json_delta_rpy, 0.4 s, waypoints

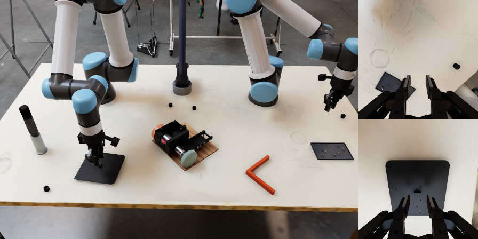R 548 -314 66, 0 0 -100, 99 -15 0, 36. L 280 651 129, 1 -1 -100, -58 82 -1, 32. Camera 1334 13 937, -76 -2 -65, -2 100 0

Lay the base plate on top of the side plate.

{"right": {"rotation": {"roll": -0.1, "pitch": 0.0, "yaw": 0.0}}, "left": {"position": {"x": -41.3, "y": 77.0, "z": -35.9}, "rotation": {"roll": 0.9, "pitch": 0.1, "yaw": 6.2}}}
